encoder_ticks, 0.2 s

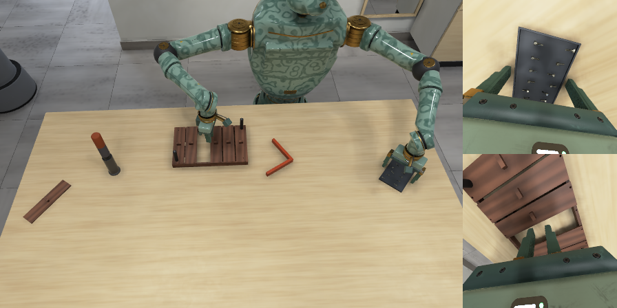R joints 105 75 -94 115 -125 104 -69, 461 -375 80, 0 0 -100, 97 -25 0, 22. L joints 106 47 -110 69 -108 86 -46, 616 378 13, 0 0 -100, -67 -75 0, 110. Torso joints 196. Base. Camera 1332 -298 1190, -58 1 -82, 3 100 -1
3240,2904,976,3356,630,3232,1268,22,3250,2579,801,2832,825,3021,1528,110,196,0,0,2048

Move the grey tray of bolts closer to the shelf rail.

3240,2904,976,3356,630,3232,1268,22,3249,2579,801,2831,825,3021,1528,55,196,0,0,2048
